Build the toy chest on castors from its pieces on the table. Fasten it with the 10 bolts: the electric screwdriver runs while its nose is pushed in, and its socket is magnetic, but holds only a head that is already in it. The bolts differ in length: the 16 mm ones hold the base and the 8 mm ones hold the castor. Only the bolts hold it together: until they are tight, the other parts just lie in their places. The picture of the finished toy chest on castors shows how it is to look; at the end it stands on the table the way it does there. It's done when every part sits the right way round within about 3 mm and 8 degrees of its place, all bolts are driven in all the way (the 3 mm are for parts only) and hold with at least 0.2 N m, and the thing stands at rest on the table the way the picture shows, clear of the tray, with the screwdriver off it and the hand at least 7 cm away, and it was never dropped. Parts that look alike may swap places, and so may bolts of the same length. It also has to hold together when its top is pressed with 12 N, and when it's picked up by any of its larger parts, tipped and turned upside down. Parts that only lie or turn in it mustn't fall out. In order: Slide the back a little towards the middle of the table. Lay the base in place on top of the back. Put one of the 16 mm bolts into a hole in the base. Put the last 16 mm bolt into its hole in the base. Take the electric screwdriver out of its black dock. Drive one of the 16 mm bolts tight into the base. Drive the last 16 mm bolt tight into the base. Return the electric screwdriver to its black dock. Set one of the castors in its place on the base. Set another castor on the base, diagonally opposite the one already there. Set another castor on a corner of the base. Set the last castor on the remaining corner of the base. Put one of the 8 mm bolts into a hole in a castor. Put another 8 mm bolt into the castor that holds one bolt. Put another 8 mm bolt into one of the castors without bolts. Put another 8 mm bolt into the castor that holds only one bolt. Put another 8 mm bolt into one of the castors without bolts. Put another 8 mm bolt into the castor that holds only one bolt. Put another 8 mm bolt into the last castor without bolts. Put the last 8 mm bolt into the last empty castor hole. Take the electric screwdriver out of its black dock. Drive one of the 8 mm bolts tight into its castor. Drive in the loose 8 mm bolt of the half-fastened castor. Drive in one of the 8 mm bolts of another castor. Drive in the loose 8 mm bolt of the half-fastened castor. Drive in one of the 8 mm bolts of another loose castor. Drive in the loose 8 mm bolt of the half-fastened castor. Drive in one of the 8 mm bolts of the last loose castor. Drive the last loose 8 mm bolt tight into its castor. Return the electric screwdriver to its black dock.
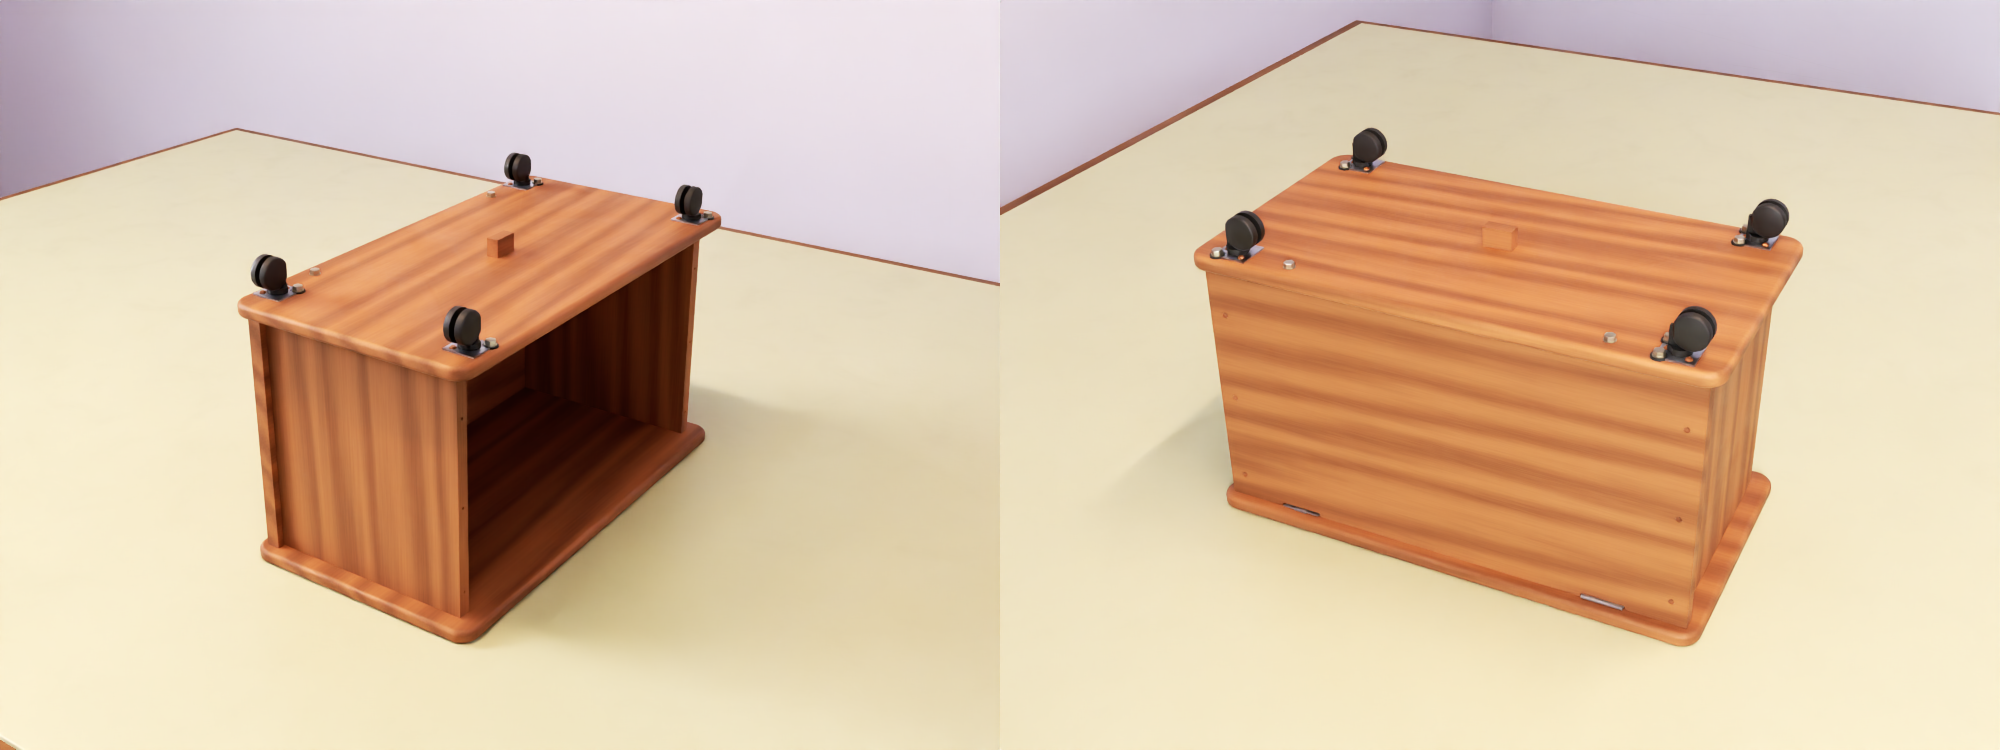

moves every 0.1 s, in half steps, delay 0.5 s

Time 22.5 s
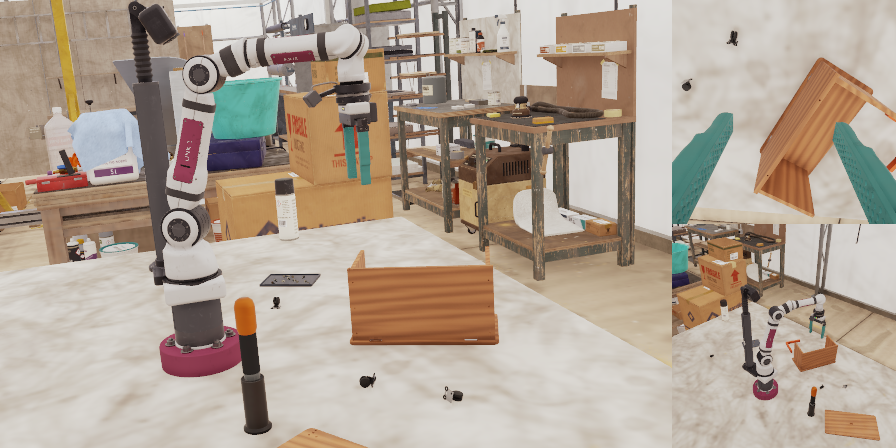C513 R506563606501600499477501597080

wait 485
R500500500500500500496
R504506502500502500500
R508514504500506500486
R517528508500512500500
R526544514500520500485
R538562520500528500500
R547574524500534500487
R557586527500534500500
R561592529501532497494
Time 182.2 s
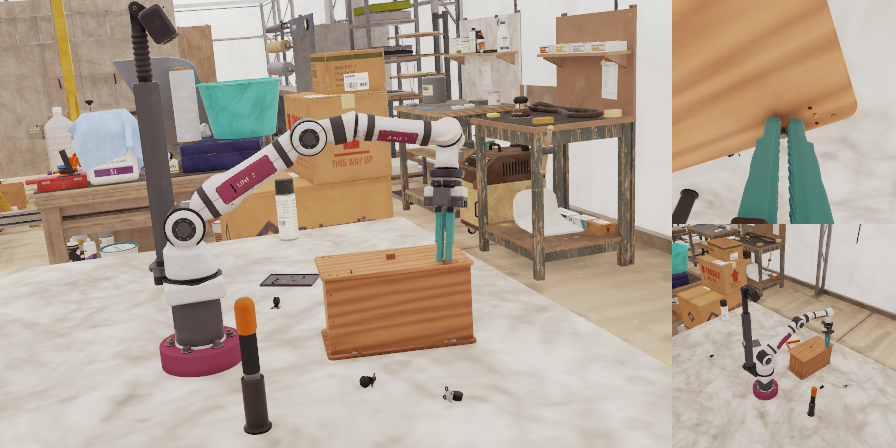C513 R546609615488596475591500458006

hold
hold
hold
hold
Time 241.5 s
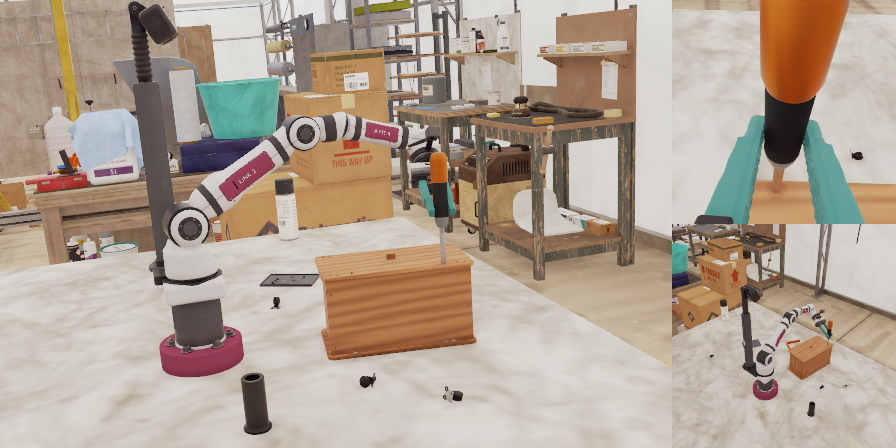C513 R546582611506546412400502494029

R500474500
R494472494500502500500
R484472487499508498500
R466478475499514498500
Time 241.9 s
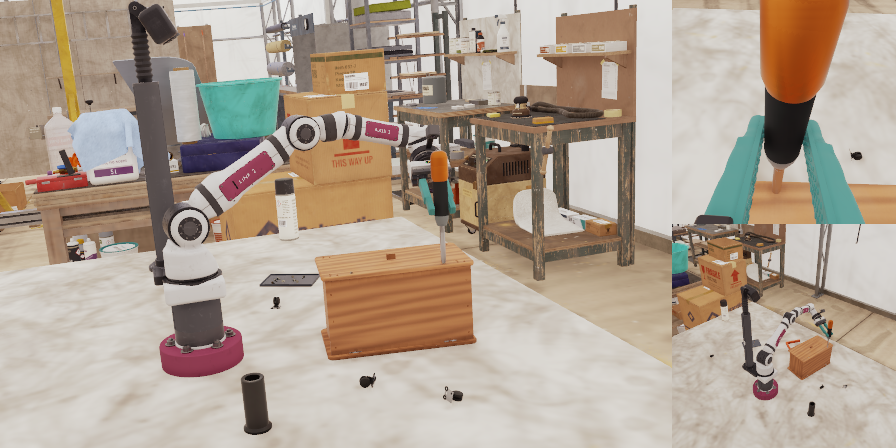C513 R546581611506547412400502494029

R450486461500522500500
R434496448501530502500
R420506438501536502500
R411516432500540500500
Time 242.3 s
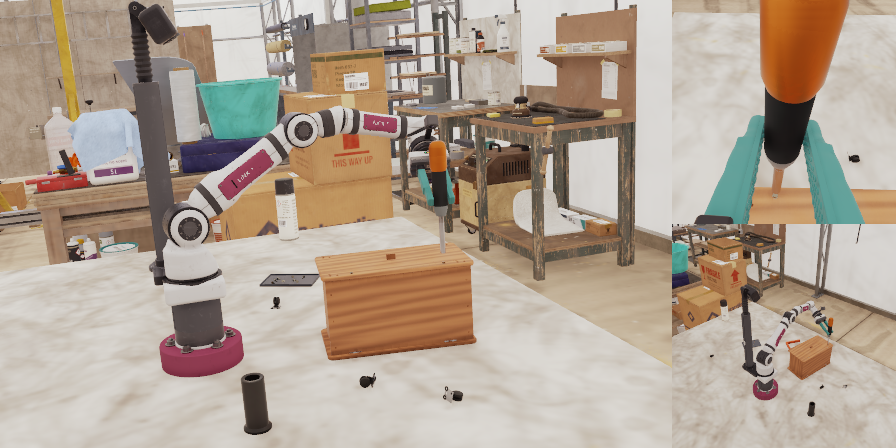C513 R545576610505547412400503495029

R406520428500542500500
R406520428501542502500
R405520431501542502500
R404520432501542502500
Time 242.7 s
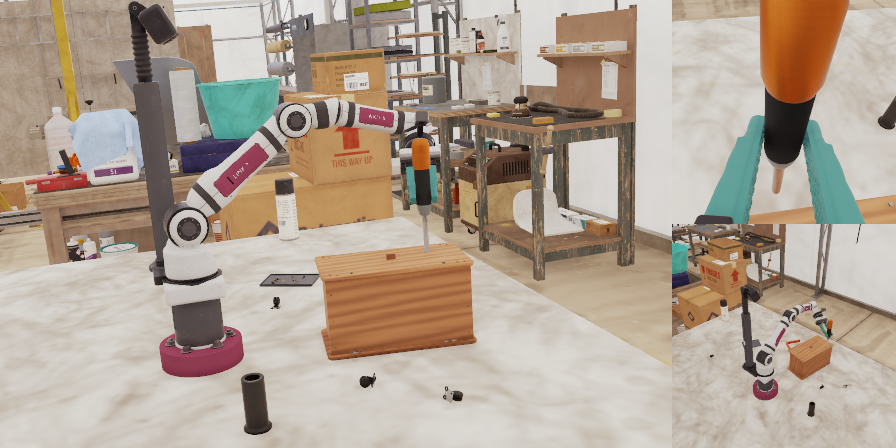C513 R536574603494548412400503509029

R405518431498542501500
R407518430498542501500
R405518431501544502500
R406518433501542502500
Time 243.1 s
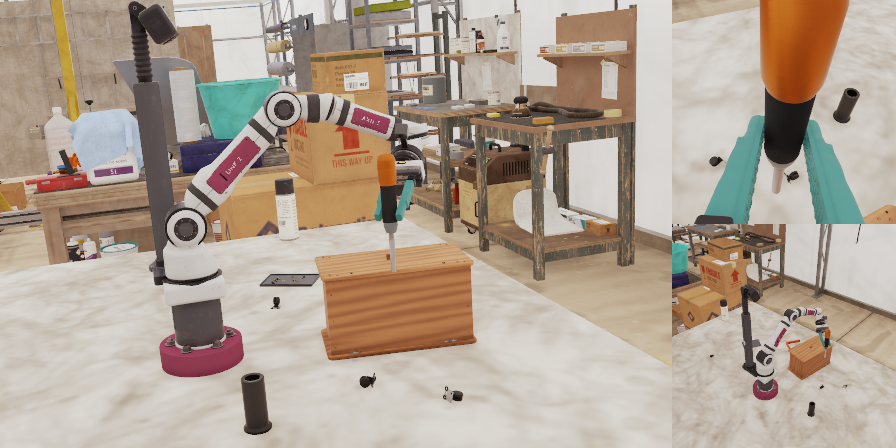C513 R515578587468549419408503539029

R408518432500542500500
R408518432498540501500
R409520433498540501500
R412520434500540500500
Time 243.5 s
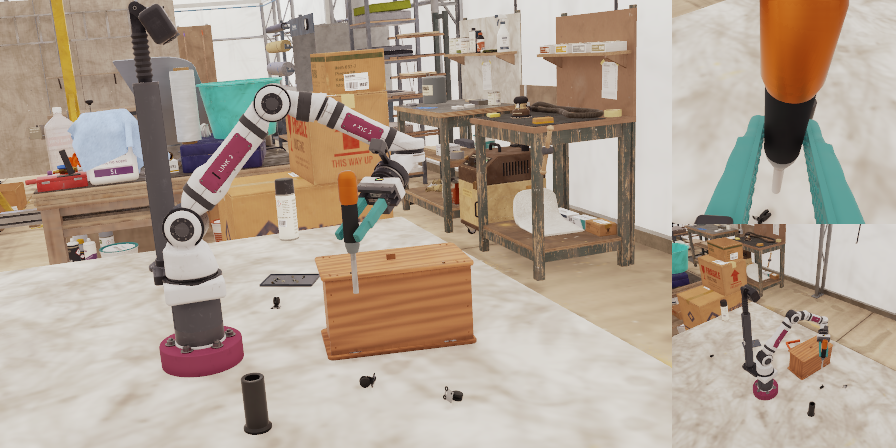C513 R495582573445549432423504564029

R412520437500540500500
R418524442498538501500
R429532452499532503500
R446544459501524502500
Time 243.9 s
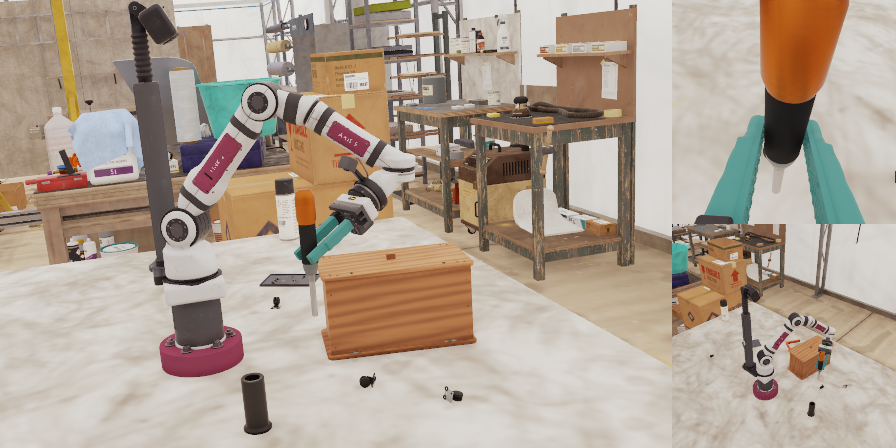C513 R476586559428549451445503584029

R463554470500516500500
R478566481500510500500
R488574493
R496578498499502498500
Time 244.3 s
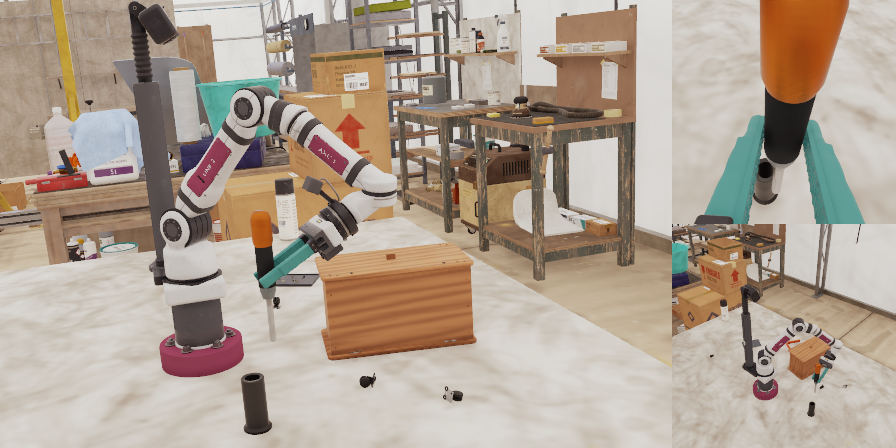C513 R458591546417549473471503596029

R500574500
R502564499
R502554499
R500542500
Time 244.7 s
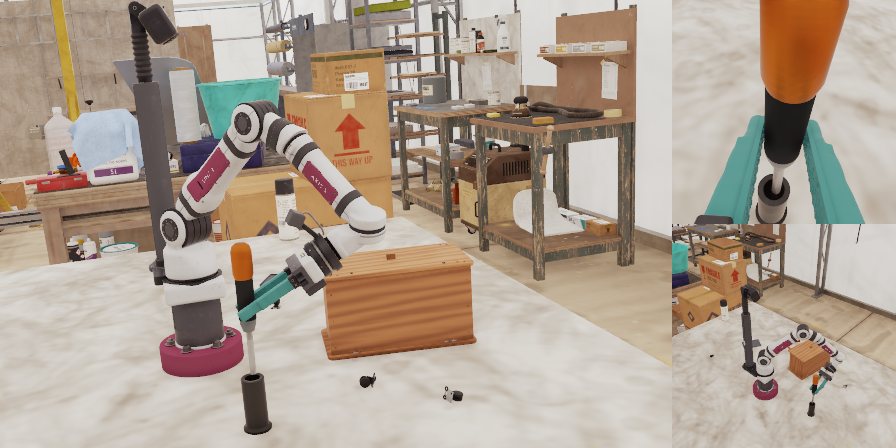C513 R451601541415549482481502598029

R500528500
R500516500
R500508500
R500504500501500502519
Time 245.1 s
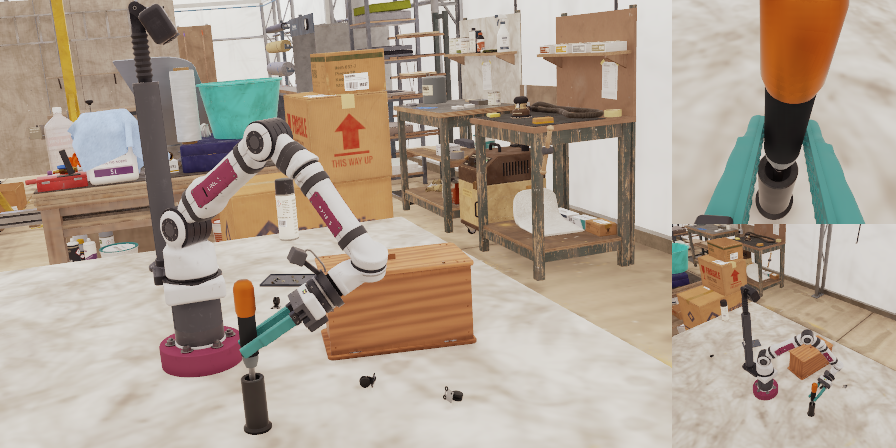C513 R450618541415549483482503598029

hold
hold
hold
hold
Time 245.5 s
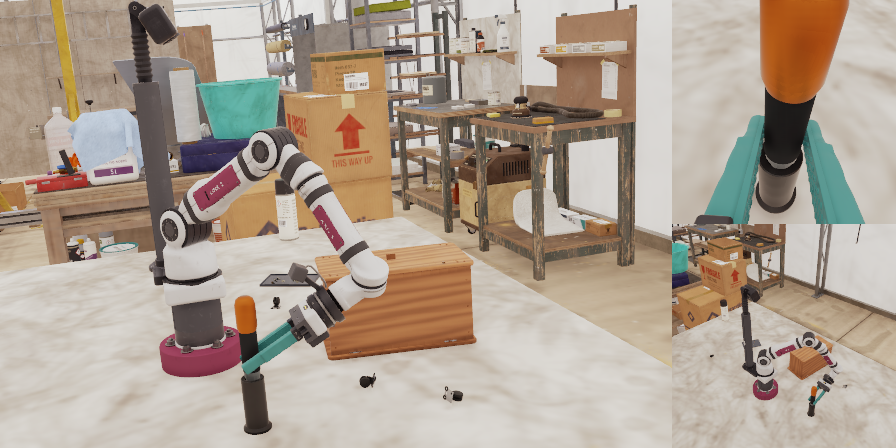C513 R450624541415549482482503598029

hold
hold
hold
hold
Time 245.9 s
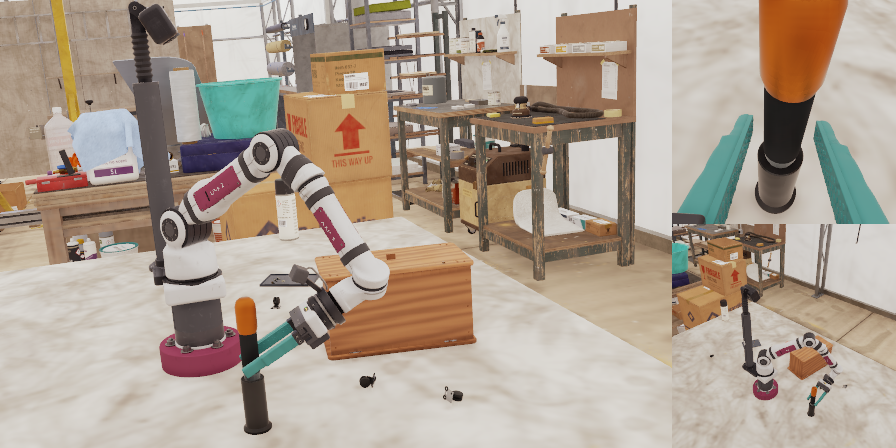C513 R450624541414549483482503598048

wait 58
R501500502
R507496503
R514490503
R525484505
R537480509499500498500
R551476511498500497500
R559478513496502493500
R567486513489506488500
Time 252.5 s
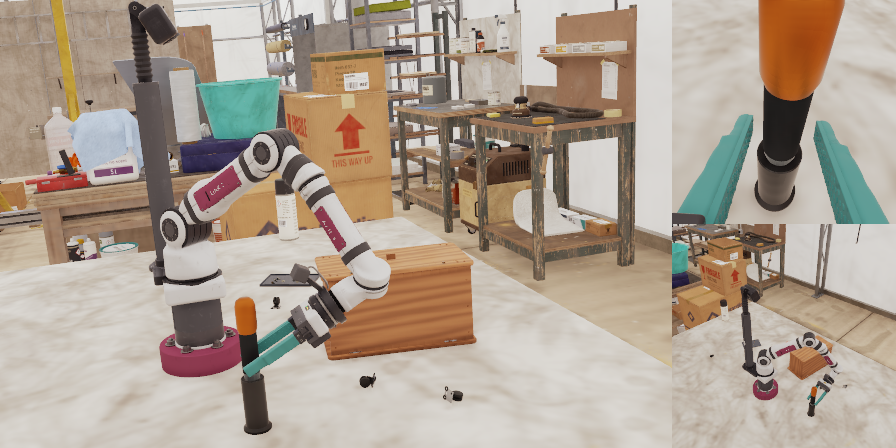C513 R451624541414549483482502598048

R574496513484508480500
R579508514477512470500
R583520512473518460500
R585530512470522452500
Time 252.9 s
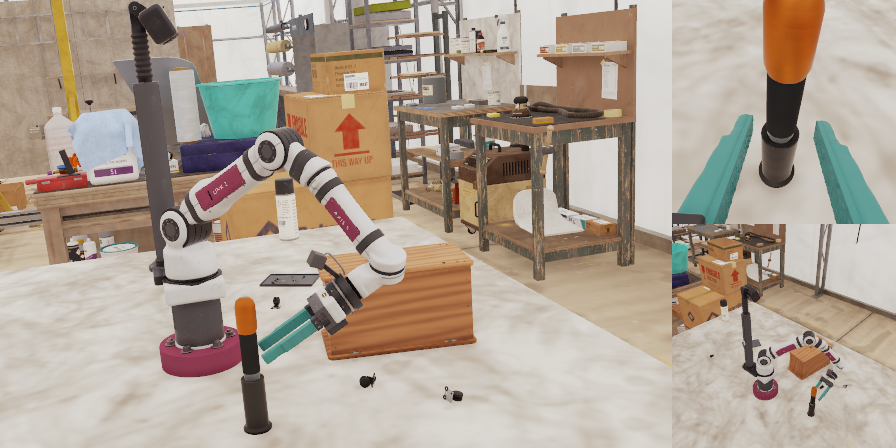C513 R460619543415550482482504598048

R585536512468524449500
R588536516470528448500
R590536516473530446500
R592536515478532445500
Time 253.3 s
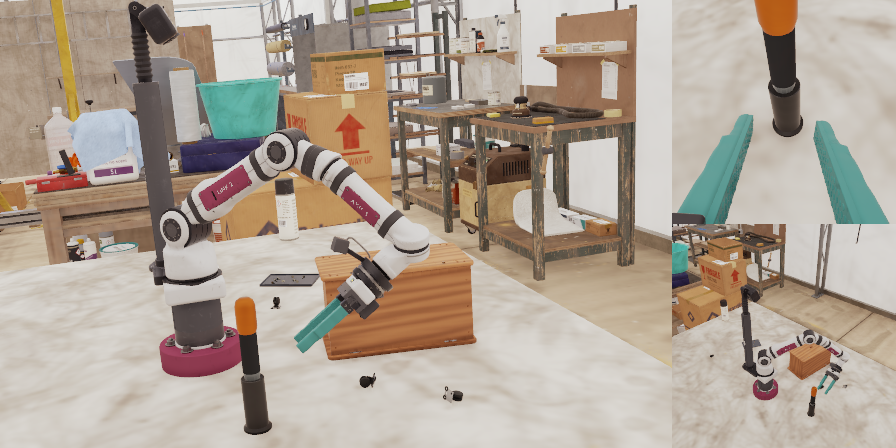C513 R473619546422559481488516598048

R592534515480534446503
R592532515484536443500
R593530517488536443500
R593528517491536443496
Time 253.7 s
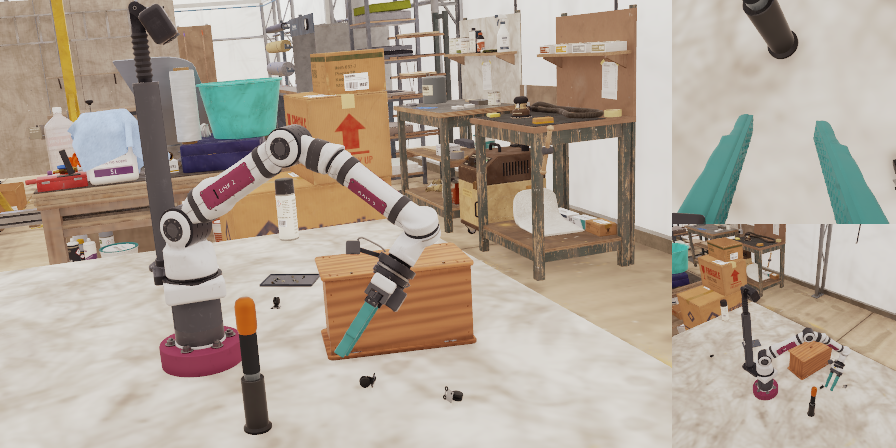C513 R494627549444580477518538591048

R592528515494538444500
R583530512497536449500
R572530510500530454500
R558528507501524463500
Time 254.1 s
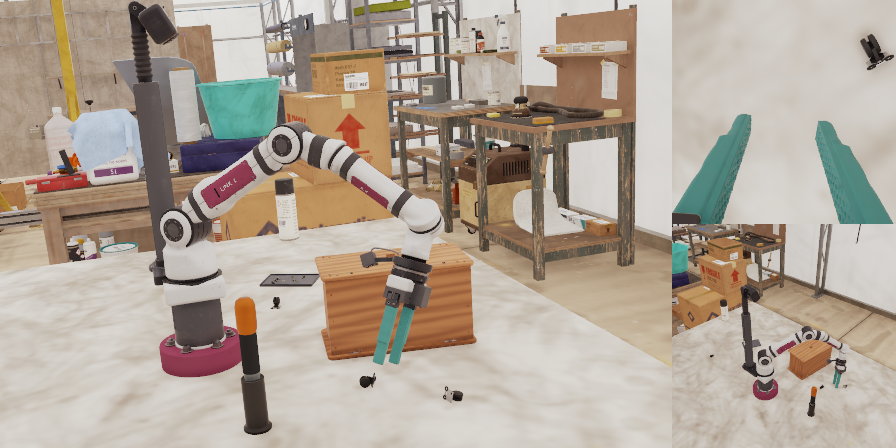C513 R513634552471592475553537577051

R546522503503518472500
R529518500502510482500
R513514498501504490500
R506508498499502496500
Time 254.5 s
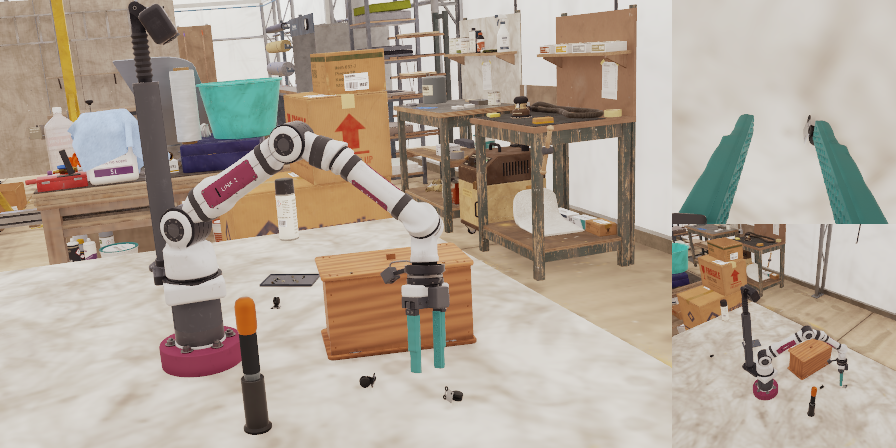C513 R529639554496597475577519561047

hold
hold
hold
hold
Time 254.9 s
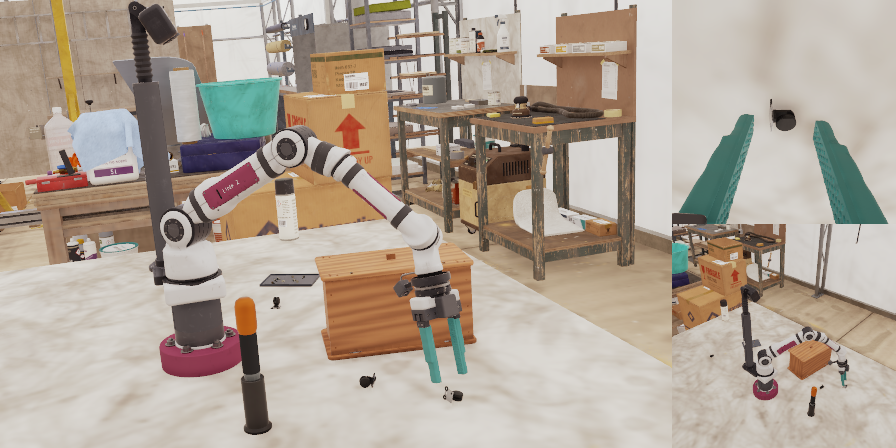C513 R539644555512596476587502550047

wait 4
R500500500500500500503
hold
R500504500500500500491
R499508498
R499510496500502500487
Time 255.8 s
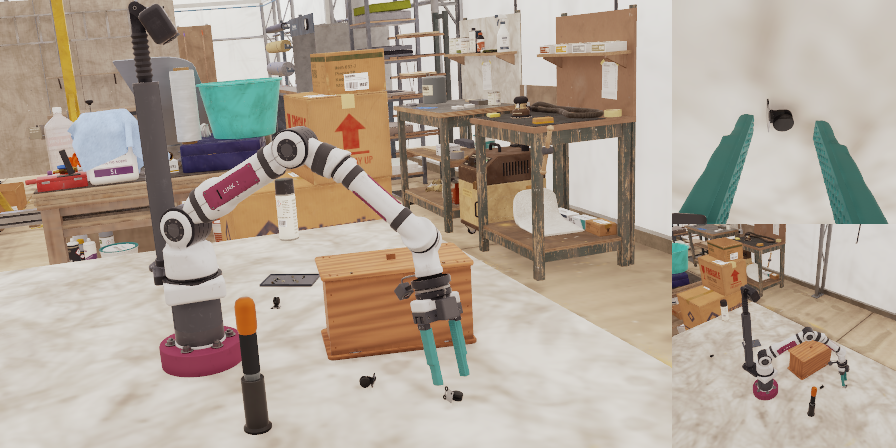C513 R540645555513596476587501549047

R501512494
R503516493
R503516493
R503516493502502499500
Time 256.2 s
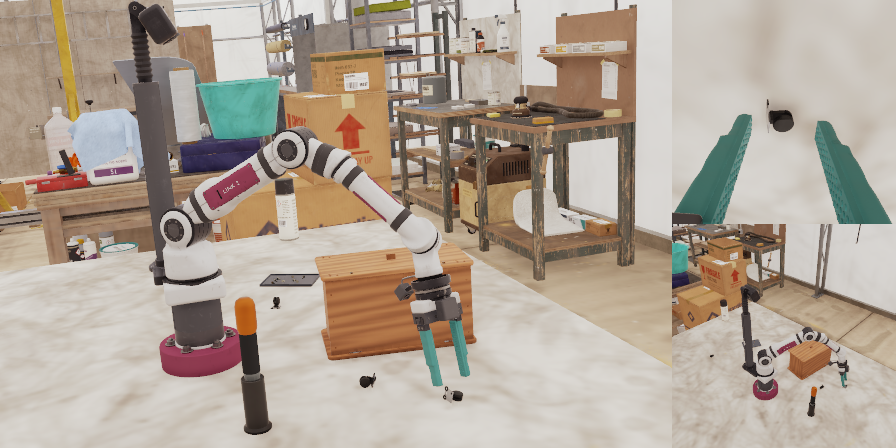C513 R540645555513596476587501549050

R501516494
R502512496500500500503
R502508496
R502506499500500500495
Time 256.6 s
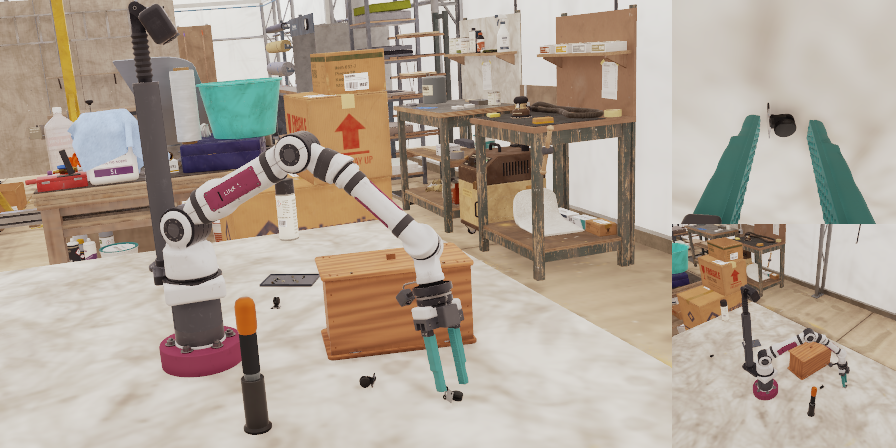C513 R540648554513596476588501548037

hold
hold
R500500500500500500464
hold
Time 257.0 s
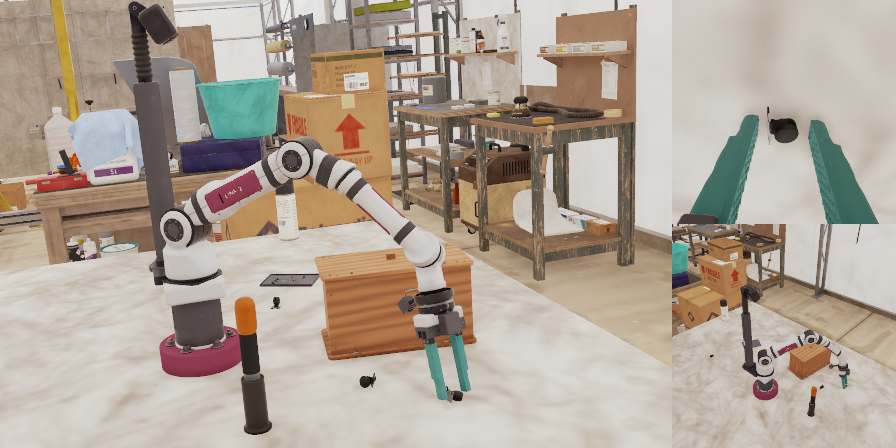C513 R541651553513596476588500548040

hold
hold
hold
hold
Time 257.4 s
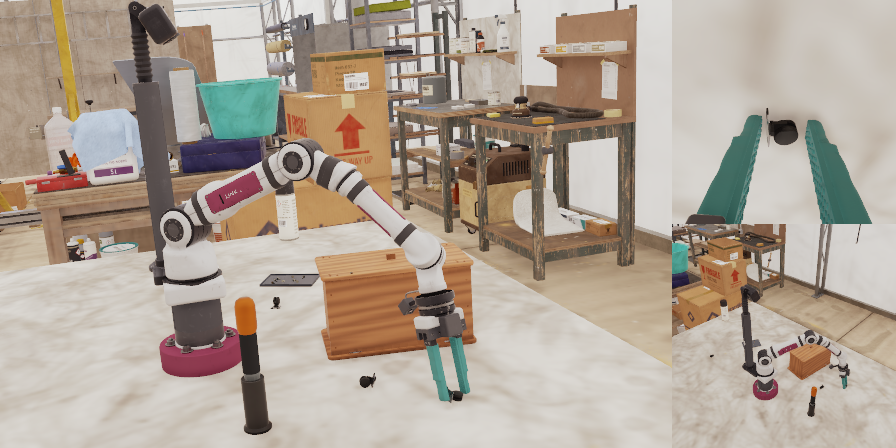C513 R541652553513596476588500548028

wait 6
R500500500
R500496500
R499488498
R496476501500496500500
R487466502500492500500
R471458503500486500500
R456462503500478500500
R445476508501470502500
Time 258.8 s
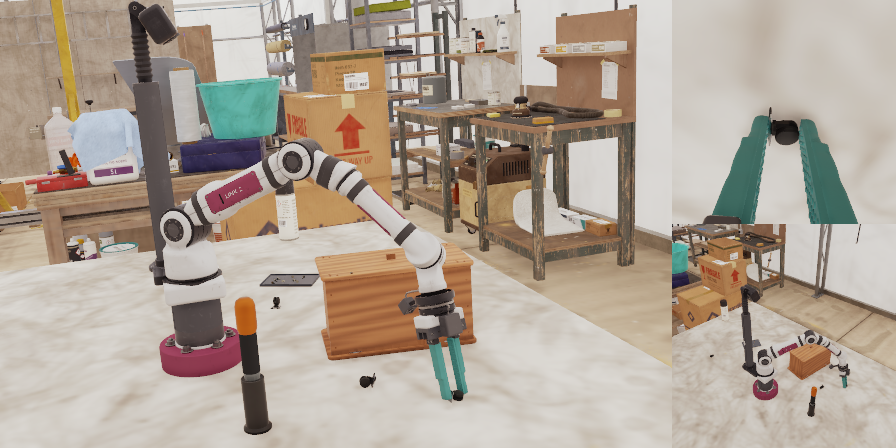C513 R541651553513596476588500548024

R441496509499466503500
R442516507499468503500
R451530506499474503500
R467536505500484500500
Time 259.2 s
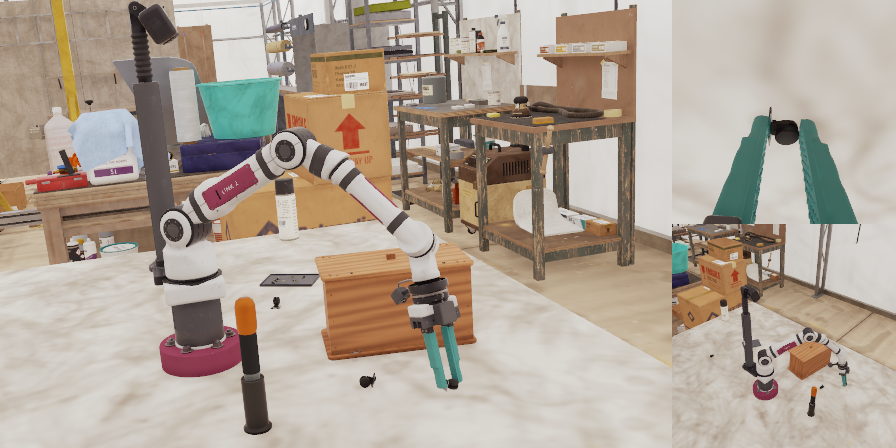C513 R538645553515596477585500553024

R479536502500490500500
R491528501
R498518501
R500510500
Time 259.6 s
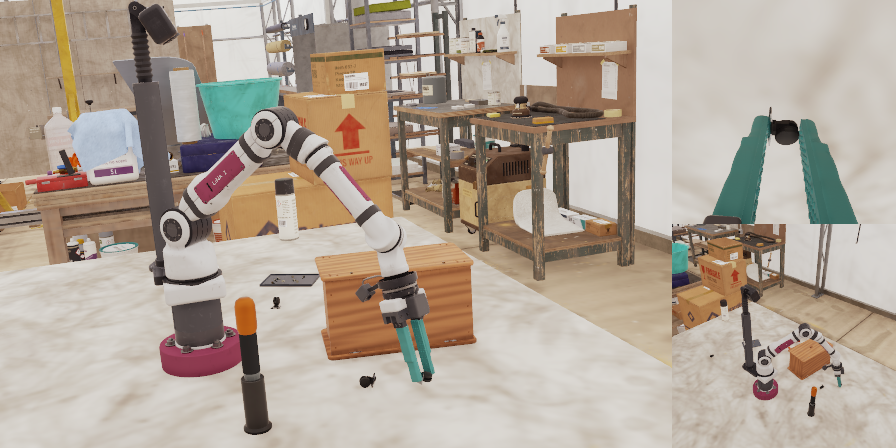C513 R528642555519596480573500568024

R500504500500500500515
R500502500500500500511
hold
hold
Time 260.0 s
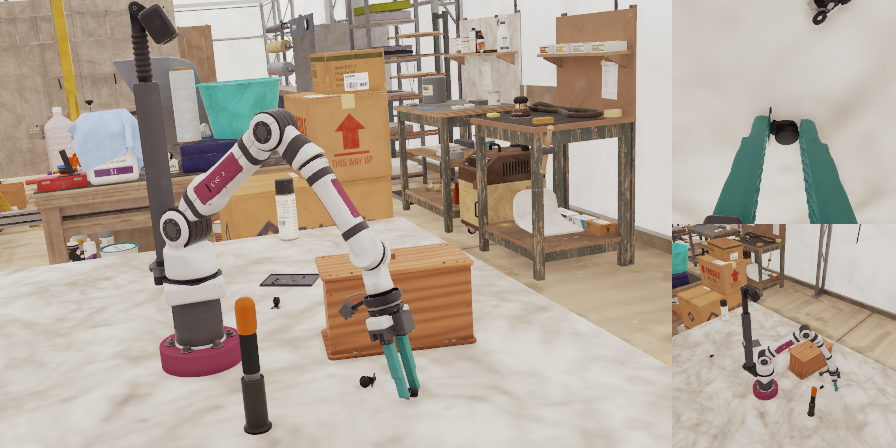C513 R521650555521596482565500576024

hold
hold
hold
hold
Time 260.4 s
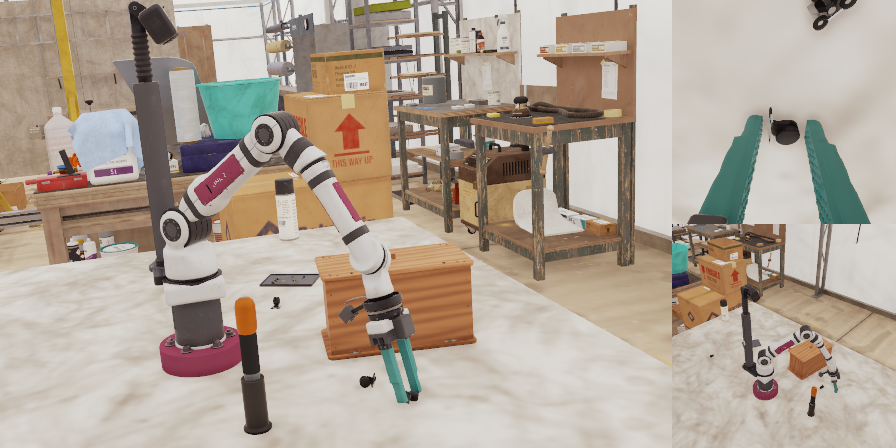C513 R521651556520596482565500576034

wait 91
R500498500500500500504
R498494501
R498490501
R497482502500502500500
R495474503499506503500
R496470505498514504500
R499468503497522507500
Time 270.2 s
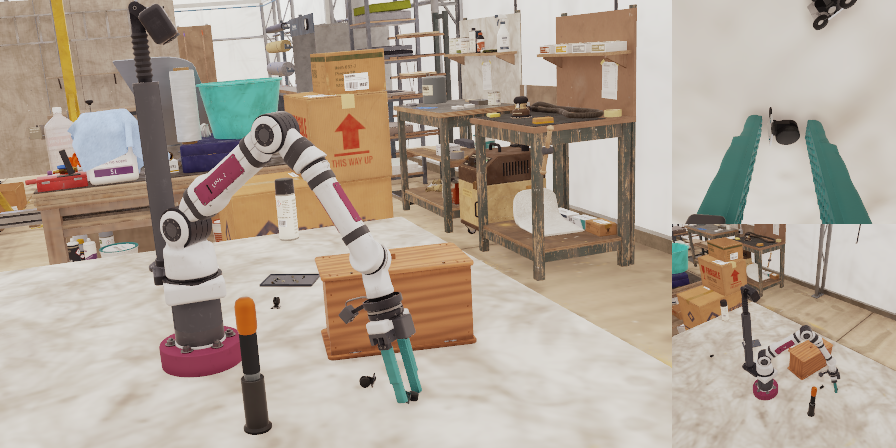C513 R521651556520596482565500576039

R501468504497532509504
R503470505495542511500
R508476504491552511500
R512482504487558513500
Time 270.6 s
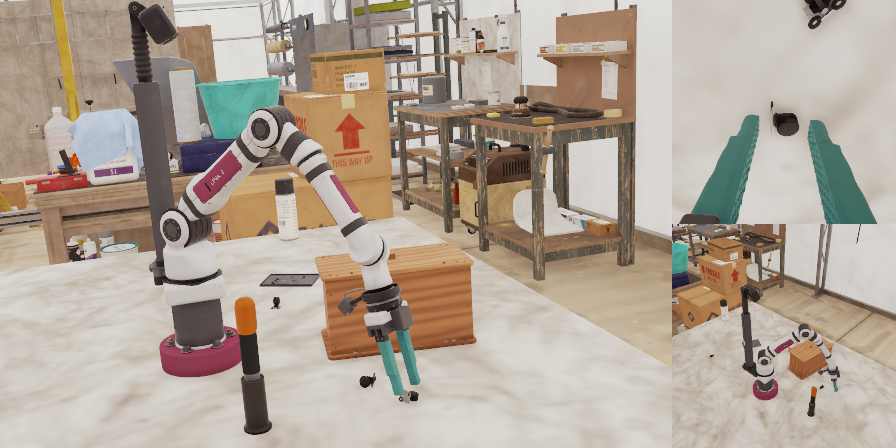C513 R520647556519596481567501574039

R512484504485560513500
R512488504482560510500
R511494505480560509500
R511500505477560508503
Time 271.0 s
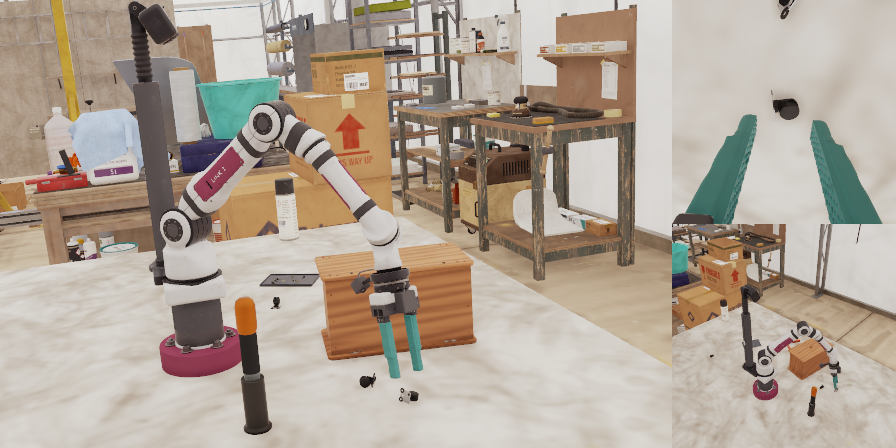C513 R521640557507596474583508555043

R509504503473558506500
R508508504470556506500
R508512504467552505496
R508514504466550503500
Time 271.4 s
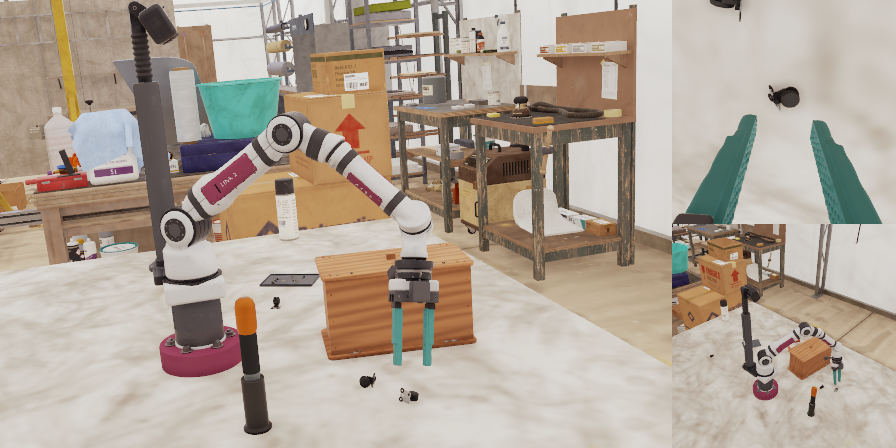C513 R523637557487593465597519513043

R507518503469544501500
R503522501475536502500
R500520500479526502500
R499518498484518501500
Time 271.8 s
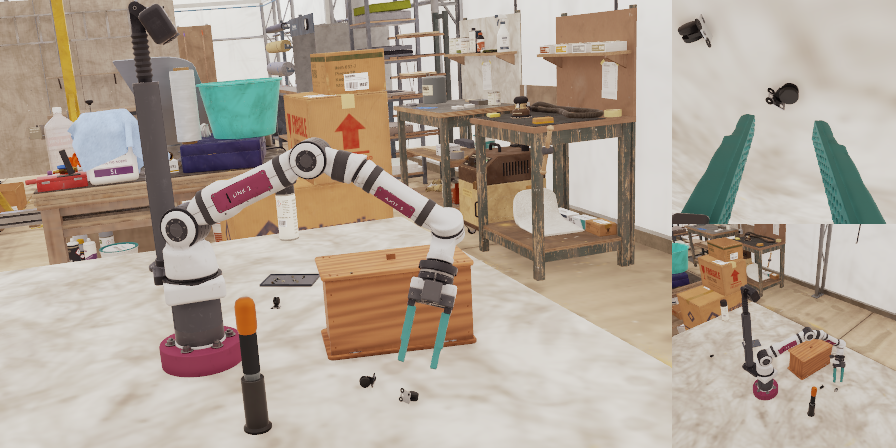C513 R525638558466584457592522469046

R497514495491508501500
R497510495
R498506497498500501500
hold
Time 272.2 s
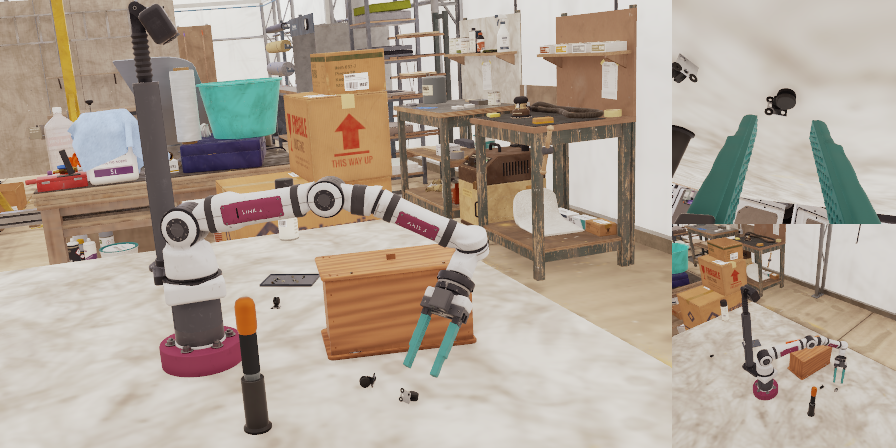C513 R525641558452575454580514441042

R500500500500500500500
hold
hold
hold
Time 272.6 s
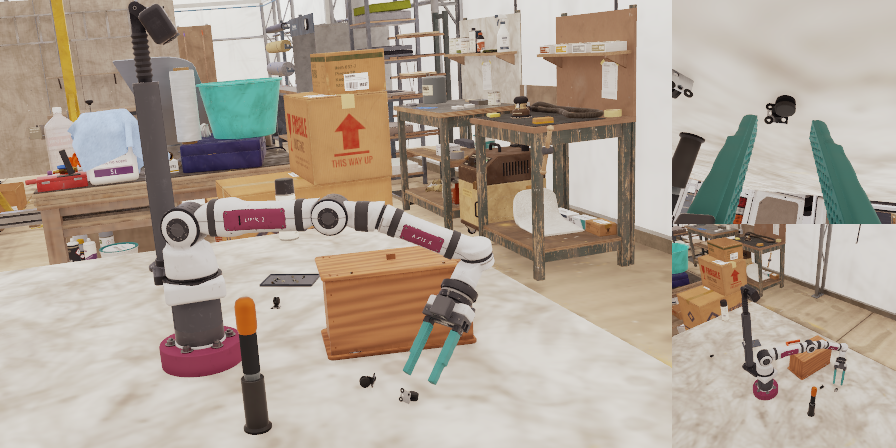C513 R525644557448571453574510434042

hold
hold
hold
R499500498500500500503
R499502498
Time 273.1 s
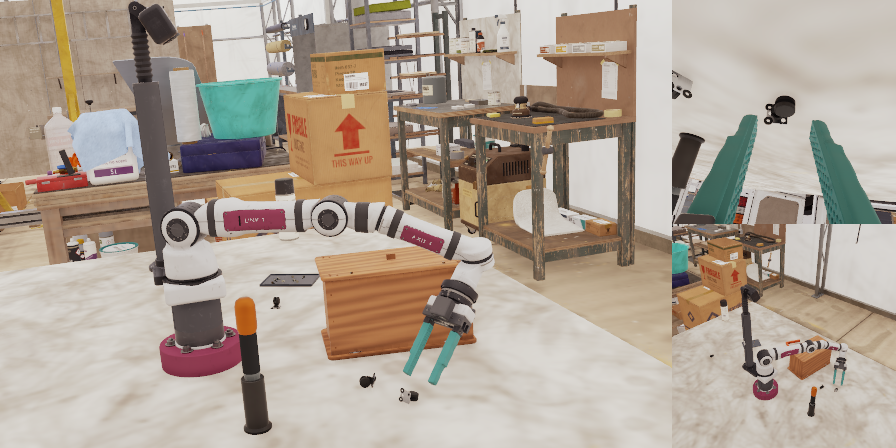C513 R525644557448571452574510434042

R498506497500502500494
R494510494500504500500
R493512493502504499487
R493514493502504499500
R490514492500504500500
R490516492500504500500
R491514494
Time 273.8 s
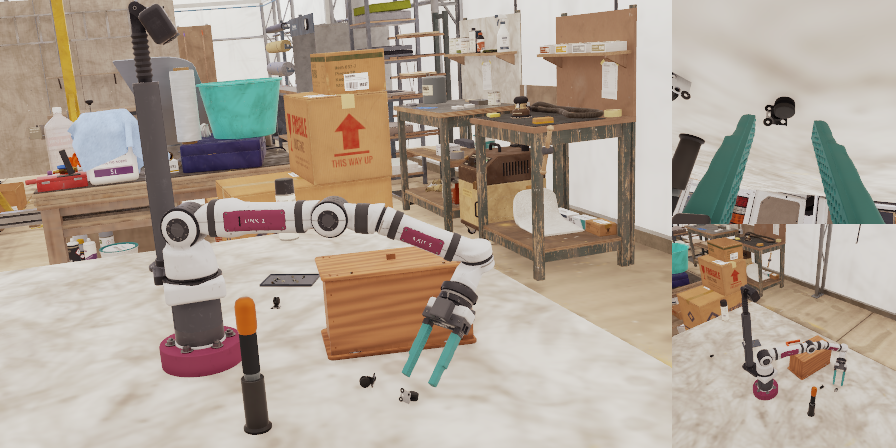C513 R524645557447571453573510433041

R492512496
R494508494499500498503
R495506496
R499502498500500500497
